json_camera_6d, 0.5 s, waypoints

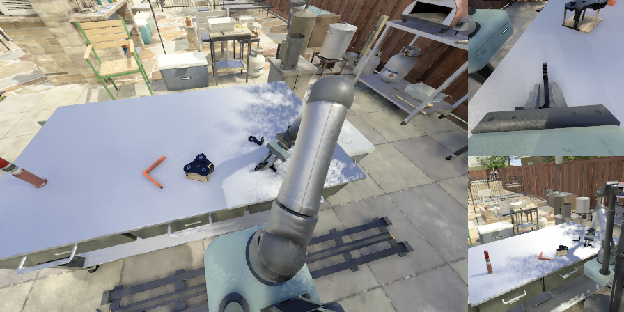R 148 45 770, -66 72 20, -55 -65 53, 23. Base. Head -13 52. Camera 651, 0 -62 -78
{"arm": {"position": [0.148, 0.045, 0.770], "rotation": [-0.510, -0.243, -0.825, -0.550, -0.646, 0.529], "gripper": 0.023}, "base": [0.000, 0.000, 0.000], "head": [-0.234, 0.902]}

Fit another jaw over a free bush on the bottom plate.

{"arm": {"position": [0.147, 0.044, 0.768], "rotation": [-0.511, -0.240, -0.825, -0.553, -0.643, 0.530], "gripper": 0.000}, "base": [0.000, 0.000, 0.000], "head": [-0.233, 0.902]}
